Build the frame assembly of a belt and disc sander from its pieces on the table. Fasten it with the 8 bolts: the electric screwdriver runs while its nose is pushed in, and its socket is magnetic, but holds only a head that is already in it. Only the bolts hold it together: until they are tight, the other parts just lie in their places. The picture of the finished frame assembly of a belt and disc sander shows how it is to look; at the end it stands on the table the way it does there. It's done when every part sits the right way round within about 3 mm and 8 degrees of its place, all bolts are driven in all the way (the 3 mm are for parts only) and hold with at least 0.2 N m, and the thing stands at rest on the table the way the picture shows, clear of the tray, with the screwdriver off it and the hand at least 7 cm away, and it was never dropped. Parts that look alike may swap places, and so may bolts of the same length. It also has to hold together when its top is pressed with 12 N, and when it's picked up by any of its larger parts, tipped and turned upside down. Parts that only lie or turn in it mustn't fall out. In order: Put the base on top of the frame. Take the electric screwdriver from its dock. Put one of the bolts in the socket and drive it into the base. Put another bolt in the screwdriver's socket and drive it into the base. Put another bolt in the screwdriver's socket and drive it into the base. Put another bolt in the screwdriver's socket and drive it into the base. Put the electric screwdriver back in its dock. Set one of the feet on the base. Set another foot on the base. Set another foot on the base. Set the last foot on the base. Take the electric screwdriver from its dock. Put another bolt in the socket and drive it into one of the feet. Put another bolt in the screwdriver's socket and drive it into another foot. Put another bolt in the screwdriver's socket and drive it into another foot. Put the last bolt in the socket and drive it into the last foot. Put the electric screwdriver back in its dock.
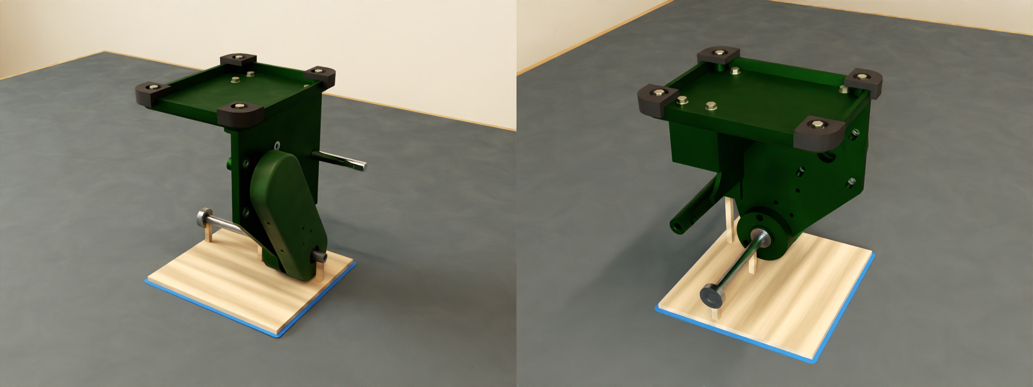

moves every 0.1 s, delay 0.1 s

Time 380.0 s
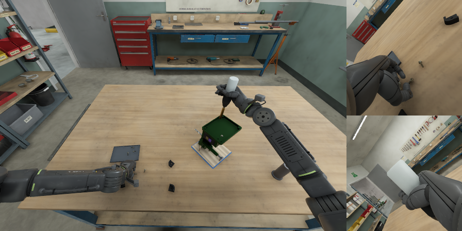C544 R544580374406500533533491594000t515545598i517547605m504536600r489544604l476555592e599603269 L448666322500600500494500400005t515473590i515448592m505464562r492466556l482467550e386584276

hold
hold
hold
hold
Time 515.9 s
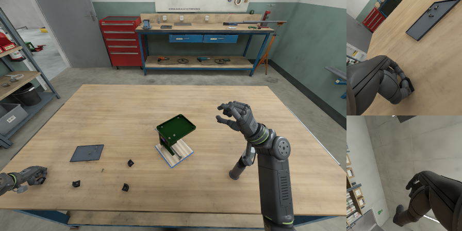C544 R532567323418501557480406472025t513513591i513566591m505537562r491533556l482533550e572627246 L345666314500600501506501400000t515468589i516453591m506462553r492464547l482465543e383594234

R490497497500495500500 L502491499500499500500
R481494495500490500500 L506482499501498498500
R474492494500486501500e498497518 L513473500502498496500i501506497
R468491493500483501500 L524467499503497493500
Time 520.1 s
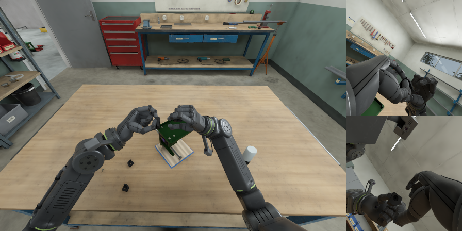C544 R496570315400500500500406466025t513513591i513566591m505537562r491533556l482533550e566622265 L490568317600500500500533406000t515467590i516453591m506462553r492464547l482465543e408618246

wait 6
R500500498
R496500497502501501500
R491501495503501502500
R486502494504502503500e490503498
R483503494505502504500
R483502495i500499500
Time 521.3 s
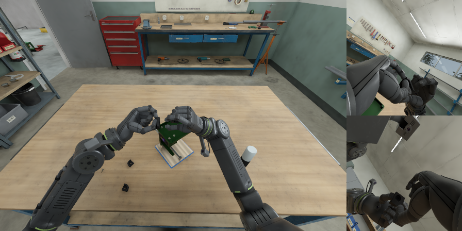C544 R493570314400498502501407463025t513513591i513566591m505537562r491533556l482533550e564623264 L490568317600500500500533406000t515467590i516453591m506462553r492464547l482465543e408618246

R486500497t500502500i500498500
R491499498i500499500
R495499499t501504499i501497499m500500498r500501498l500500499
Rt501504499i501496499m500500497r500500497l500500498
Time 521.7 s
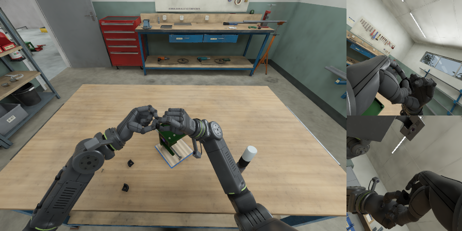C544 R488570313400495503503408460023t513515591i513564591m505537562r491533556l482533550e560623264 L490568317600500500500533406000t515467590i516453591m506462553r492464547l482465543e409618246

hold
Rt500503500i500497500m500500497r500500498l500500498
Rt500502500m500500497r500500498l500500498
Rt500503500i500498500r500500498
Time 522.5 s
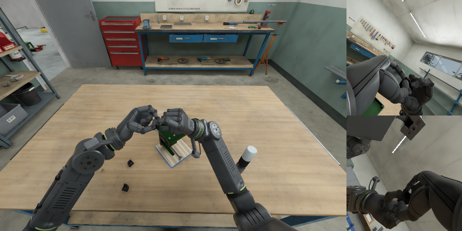C544 R488570313400495503503408460014t514521590i514558591m505537555r492534550l482534545e560623265 L490568317600500500500533406000t515467590i516453591m506462553r492464547l482465543e409618246

Ri501497499
Ri501496499r500501499
hold
hold
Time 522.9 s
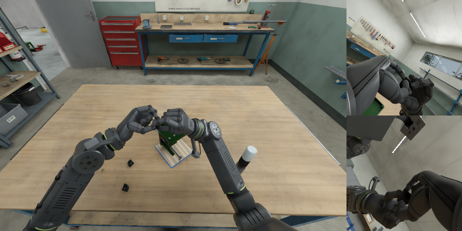C544 R488570314400495503503408460013t514522590i515558591m505538554r492535549l482534544e560623265 L490568317600500500500533406000t515467590i516454591m506462553r492464547l482465543e409618246

Rt500504499r500501499
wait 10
Lt501497499i500503499
Lt500501500i500499500
L499500499
L497500499t500500499i500500499
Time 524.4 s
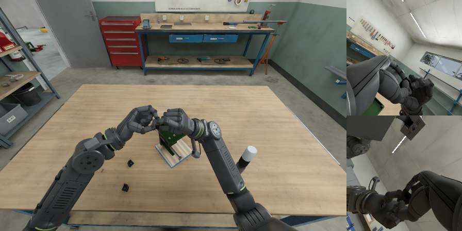C544 R488570313400495503503408460013t514522591i515558591m505538554r492536548l482534544e560623265 L490568317600500500500533406000t515468590i516453591m506462553r492464547l482465543e408618246

L490500498t500501500i500500499
L482501498
R503500499500500499500 L472505498501499503500t500506500i500494500m500500501r500500501l500500501
R506501500499500498500 L463510498501499506500t500507501i499492501m500501504r500500503l500502502e463473479
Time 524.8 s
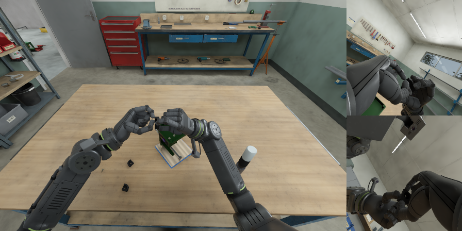C544 R488570313400495503503408460013t514522591i515558591m505538554r492536548l482534544e560623264 L485568317600500500500533406000t515469590i516453590m506462553r492464547l482465543e402614243

R511503503498500494500 L456516497502498511500m500502506r500501503l501503503
R514504507496500491500 L452523496502497515500t499503501m500501506r500502505l500501503
R517506511494500486500 L452529495503496519500i499499500m500500505r500501504l500500502
R517508514492500483500 L453533496504495521500t499501500m500500504l500500501
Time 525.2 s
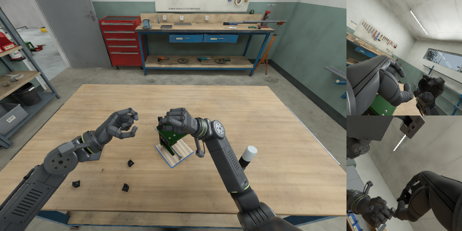C544 R491572315400503503496407463013t514522591i515558591m505538554r492536548l482534544e566622266 L470575316599513504499535406009t515475591i515445591m506464559r492466552l482467546e392605232

R517509516491500480500 L454536496504495523500r500500502l500500501
R517510517491500479500e537478518 L454538496503495524500l500500501
R517510517491500478500 L454538495503495524500r500500502l500500501
R518510518490501478500 L454537494503495524500l501501503
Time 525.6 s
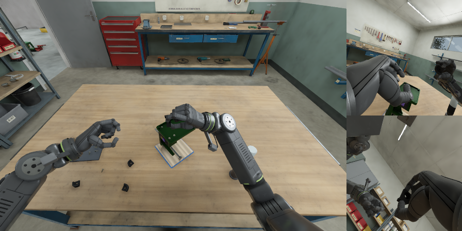C544 R497576321403526501475407472013t514522591i515558591m505538554r492536548l482534544e578615272 L454587315592538511495538408009t514476591i515445591m506464562r492466554l482467548e390602221

R518510518490501478500 L453537493503496524500
R517510519490501478500 L453537493504497524500
R517510518491501479500 L454538494504499524500
R516511518491502479500 L456538495504503523500
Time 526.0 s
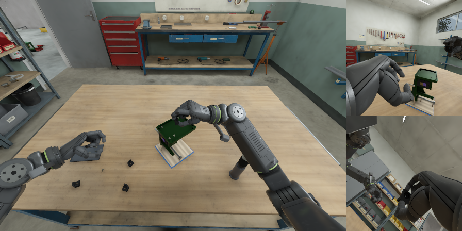C544 R503581327413550497451414483013t514522591i515558591m505538554r492536548l482534544e587606278 L438600314578560517489540409010t514476591i515445591m506464562r492466556l483468550e391600213

R516511517491505480500 L460538496503507521500
R514512515491508481500 L464537497503511519500
R513513513492511483500 L466537497502514518500
R513513511493514484500 L467536498502516518500
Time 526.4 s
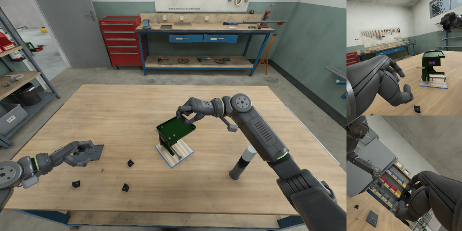C544 R508585333427568495432427495013t514522591i515558591m505538554r492536548l482534544e593599281 L424614313563576514472539412010t514476591i515445591m506464562r492466556l483468550e390600214

R512513510493516485500 L467536497502517518500
R512514509494517485500e522482496 L467536497503517518500
R511514510494518485500 L466536496503517518500
R511514510494518485500 L466536496503517518500
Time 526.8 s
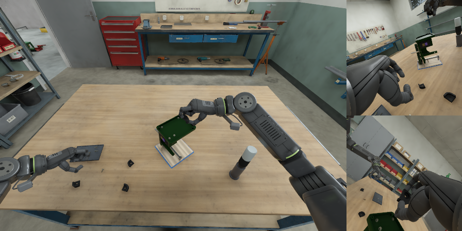C544 R512591337440580501421440514013t514522591i515558591m505538554r492536548l482534544e600594280 L412626312548587505448533421010t514476591i515445591m506464562r492466556l483468550e387598220

R510514510494518485500 L467536495502517518500e486485518
R510514510494518485500 L468536496502517518500e484480519
R510514510494518485500 L468536496502517518500e484478521
R510514510494518486500 L467536497503517518500e487481522
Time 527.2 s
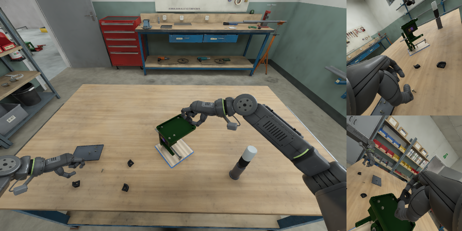C544 R516596341456590506417457536013t514522591i515558591m505538554r492536548l482534544e603588281 L401639311530595500428523435010t514476591i515445591m506464562r492466556l483468550e383593226

R510514511494518486500 L467535497503516518500
R510514511494518485500 L469534497503515517500
R510515511494518485500 L473531497502514516500e500499518
R510514511494518485500 L478526497502512513500e499497517
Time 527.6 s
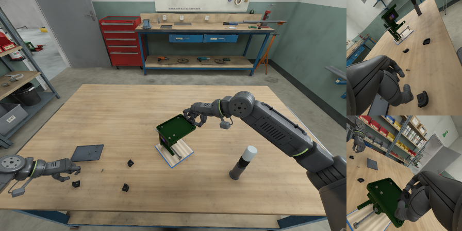C544 R519601345473596506421474555013t514522590i515558591m505538554r492536548l482534544e603585283 L389652310511599499414509450010t514476591i515445591m506464562r492466556l483468550e381591233

R510515511494518485500 L484518498501509510500
R510515510494517486500 L491510498
R509517509495515487500
R507519507496513489500 L500500499
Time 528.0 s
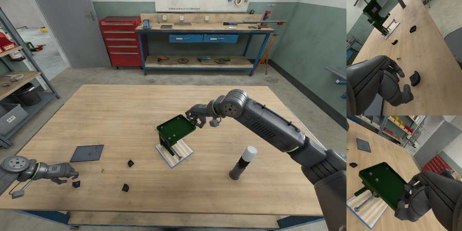C544 R523607348491600503431492572013t514522590i515558591m505538554r492536548l482534544e600584287 L384658309501600499409500459010t514476591i515445591m506464562r492466556l483468550e381590236

R506519505497510492500
R504519503498506495500t501503499
R503514501499503497500
hold
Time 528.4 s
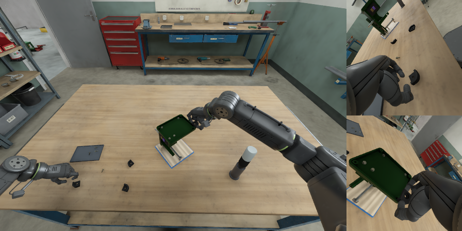C544 R525613350500600499439500579013t514522590i515558591m505538554r492536548l482534544e598585288 L384658309500600499409500459010t514476591i515445591m506464562r492466556l483468550e381590236

Rt500504499i500495498
hold
R501500499
hold
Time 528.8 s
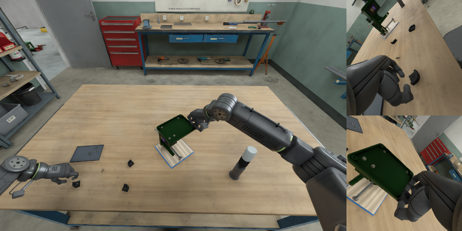C544 R525615350501600499439501579013t514522591i514557591m505538554r492536548l482534544e598585288 L384658309500600499409500459010t514476591i515445591m506464562r492466556l483468550e381590236

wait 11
R501500499
R501502499502499499500
R501505500503498498500
R500507500503498498500
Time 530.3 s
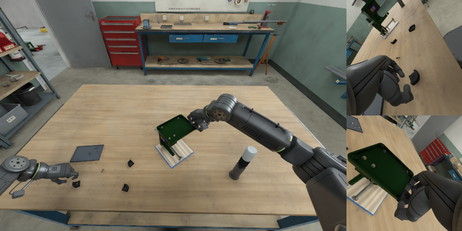C544 R525616350502600501438501579013t514522591i514557591m505538554r492536548l482534544e598586288 L384658309500600499409500459010t514476591i515445591m506464562r492466556l483468550e381590236

R499507500
R499506500501499499500
R499504500
R498502500
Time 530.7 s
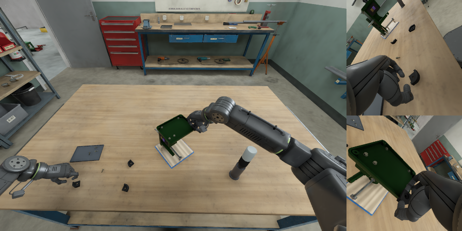C544 R525618351503600502437500578013t514522591i514557591m505538554r492536548l482534544e597587288 L384658309500600499409500459010t514476591i515445591m506464562r492466556l483468550e381590236

R498500500
R498500500
R498500499
hold
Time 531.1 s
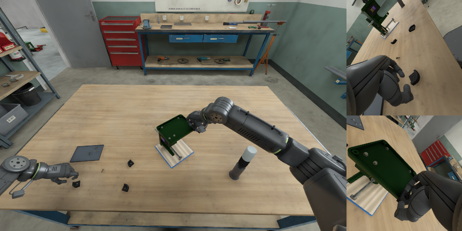C544 R524618351503600502437500578014t514521591i514557591m505538554r492536548l482534544e596587288 L384658309500600499409500459010t514476591i515445591m506464562r492466556l483468550e381590236

hold
R499500499
hold
hold
hold
Ri501497499
hold
hold
Ri500497499
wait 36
Ri500497500
hold
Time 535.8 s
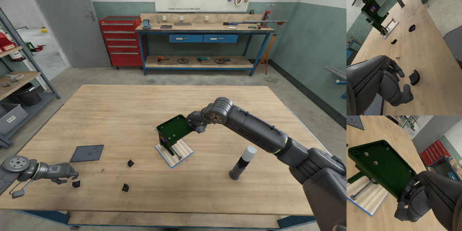C544 R524619351503600502437500578014t514521591i514557591m505538554r492536548l482534544e596587288 L384658309500600499409500459010t514476591i515445591m506464562r492466556l483468550e381590236

hold
hold
L500500499
L502504496
Rt501504499i501498499 L504509494501501500500
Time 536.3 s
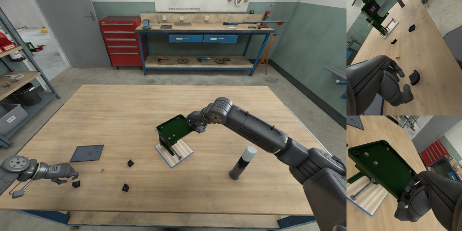C544 R524619351503600502437500578014t514521591i514557592m505538554r492536548l482534544e596587288 L384659309500600499409500459010t514476591i515445591m506464562r492466556l483468550e381591236

Rt500501500i500499500 L505513493501502500500
R500499499t500499500i500501500 L504515494
R500495499t500498500i500501500 L503515495
R500489499501500500500t500500499 L502512496
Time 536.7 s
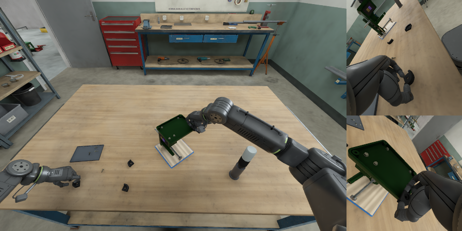C544 R523618351503600502437500578016t513519591i514558592m505538554r492536548l482534544e596587288 L385664307500600500408500461010t514476591i515445591m506464562r492466556l483468550e382593235

R501479497502500501500t500499500i500501500 L501507498
R502471495504499503500t500498500i500503500
R504468492507497506500t499494500i499507500m500499503r500500501l500499502
R505468489511495508500m500500505r500500503l501498503
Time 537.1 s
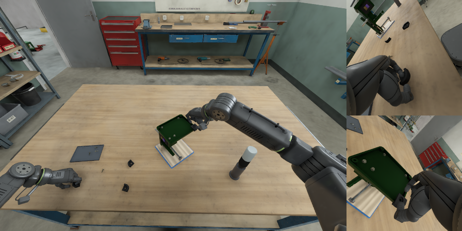C544 R524611350501600505437497578018t513518591i514560592m505538554r492536548l482534544e597585288 L385666307500600500408500461010t514476591i515445591m506464562r492466556l483468550e383594235

R506470485514494511500t500497500m500500505r500499503
R507471483516493513500t500499500m500500505l501499502
R507471482518492514500m500499504r500498503 L501499499
R507472482518492514500r500498503l500500502
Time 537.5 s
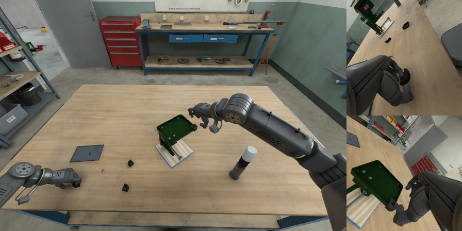C544 R525600346486596524433473569024t513514591i513565592m505537561r492534551l483532547e607584280 L385666307500600500408500461010t514476591i515445591m506464562r492466556l483468550e383594235

R507472482519492515500
R507472482519492515500t500499500r500500502
R507473482518491515500l500500501
R507474482518492514500
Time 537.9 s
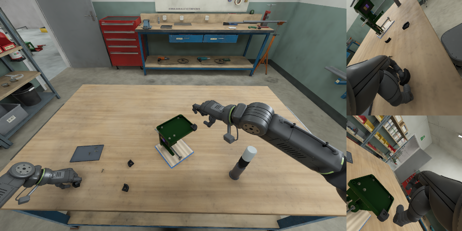C544 R526591341468585541434449554025t513513591i513565592m505536562r492533554l482532549e615583269 L385666307500600500408500461010t514476591i515445591m506464562r492466556l483468550e383594235

R507475482518492515500r500501501
R507477482519492515500
R507480483519492515500
R507482483519492515500
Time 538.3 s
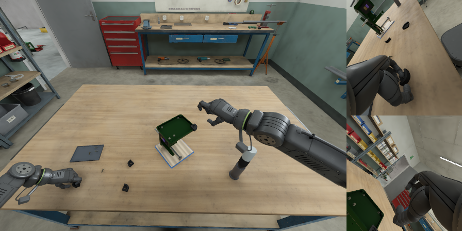C544 R528582336450568554440428535025t513513591i513565592m505536562r492534555l482532550e621579259 L385666307500600500408500461010t514476591i515445591m506464562r492466556l483468550e383594235

R506485484518492515500
R507486484518492515500
R507487485518492514500
R506487484518492514500
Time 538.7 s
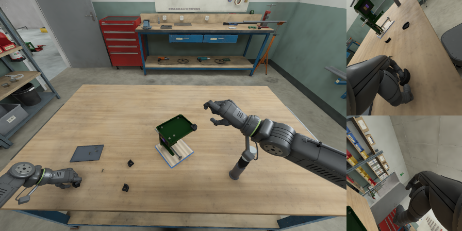C544 R529576332435546561451414514025t513513591i513565592m505536562r492534555l482532550e625573254 L385666307500600500408500461010t514476591i515445591m506464562r492466556l483468550e383594235

R505487483519491514500
R505487483519491515500
R505487484518492515500
R505488485517492514500
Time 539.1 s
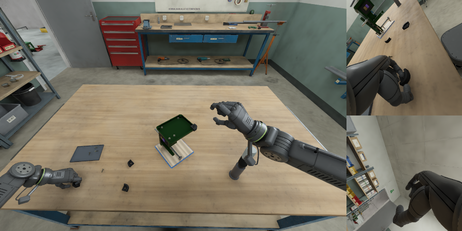C544 R531572327425524562464407493025t513513591i513565592m505536562r492534555l482532550e626573253 L385666307500600500408500461010t514476591i515445591m506464562r492466556l483468550e383594235

R505489487515493512500
R504491489513494510500
R503494493
hold
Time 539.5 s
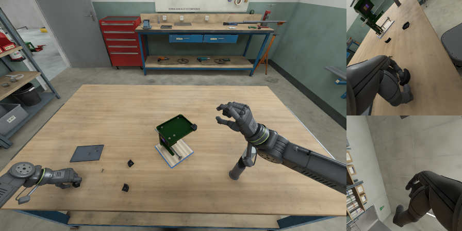C544 R532567323418502558479406474025t513513591i513565592m505536562r492534555l482532550e624576254 L385666307500600500408500461010t514476591i515445591m506464562r492466556l483468550e383594235

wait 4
Lt500499499
L501500499t500499500
L501501499t500498500i500502501
Lt500498499i500502499l500500499
L500502499t501495498i501504498m500500498r500500498l500500498
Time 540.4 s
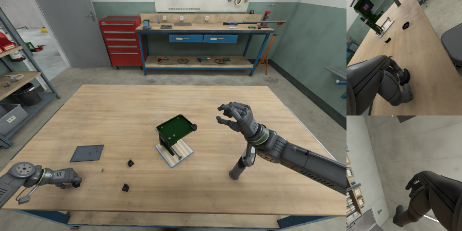C544 R532567323418501557480406473025t513513591i513565592m505536562r492534555l482532550e624576254 L385666307500600500408500461008t514475590i515446591m506464562r492466556l483468550e383594235

Lt501494497i501506497m500500497
Lt501495498r500500497l501500498
Lt500497499i500503500m500500497l501500498
Lt500500501i500500501m500500497r500500498
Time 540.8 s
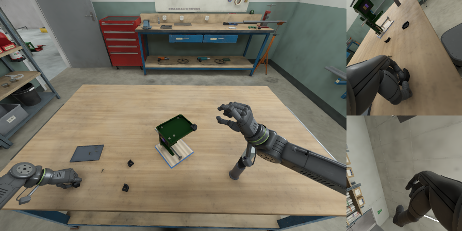C544 R532567323418501557480406473025t513513591i513565592m505536562r492534555l482532550e624576254 L385666307500600500408500461000t515469588i516451589m506464559r492466553l483468548e383595236

Lt500498500i500502501r500500498l500500498
Lt500497500i500503500m500500497r499500498l500500498
L500501499t500496499i500504500r499500498
Lt500496499m500500497r500500498l500500498
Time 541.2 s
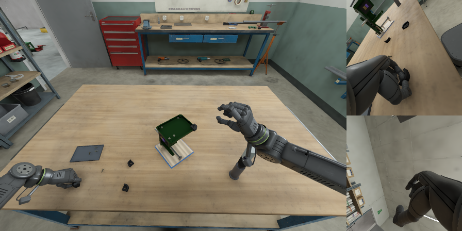C544 R532567323418501557480406473025t513513591i513565592m505536562r492534555l482532550e624576254 L385666307500600500408500461000t515468589i516452589m506464556r492466551l483467546e383595236

Lm500499498r500499498
Lr500499498l500499499
Li501504499
Lt501495499m500499499r500499498
Li501505499l500499499
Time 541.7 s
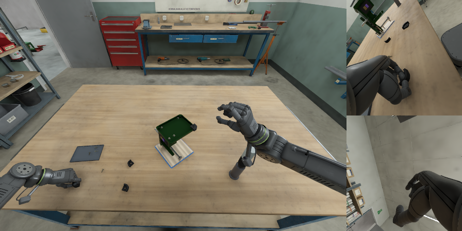C544 R532567323418501557480406473025t513513591i513565592m505536562r492534555l482532550e624576254 L385666307500600500408500461000t515468589i516452590m506463553r492465548l482467544e383595236

Lt500495498
Lr500499499
Ll500499500
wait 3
Le511518497
hold
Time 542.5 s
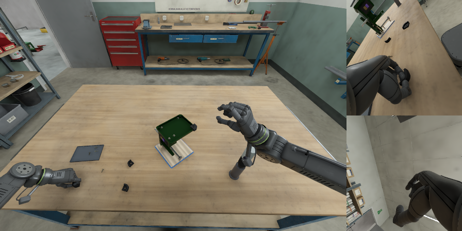C544 R532567323418501557480406473025t513513591i513565592m505536562r492534555l482532550e624576254 L385666307500600500408500461000t515468589i516452590m506462552r492464547l482465543e384596236

hold
R495497499501497500500 L500498499
R488494499501494500500 L501492499e493490498
R479491499500489500500 L505482499499499498500t501494498i501505498e486479497
